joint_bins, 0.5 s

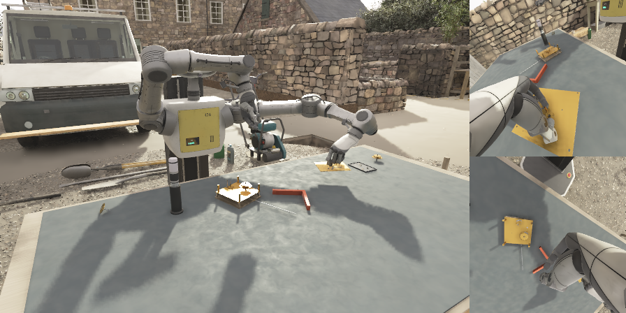R joints 126 36 -83 97 -77 76 100, 517 88 284, 88 -3 -48, -45 27 -85, 1, tips 16 38 134, 17 64 135, 7 47 80, -11 44 71. L joints 72 78 -82 59 -39 89 95, 594 453 76, -21 -2 -98, -17 99 1, 14, tips 16 -30 122, 18 -72 124, 7 -48 72, -11 -45 63. Torso joints 509. Base. Camera 1469 -501 549, -84 43 -33, 46 89 -1

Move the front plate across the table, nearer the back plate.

128 128 128 128 128 128 128 4 128 128 128 128 128 128 128 128 128 128 128 128 132 110 125 116 116 155 89 0 128 128 128 128 128 128 128 128 128 128 128 128 128 128 128 128
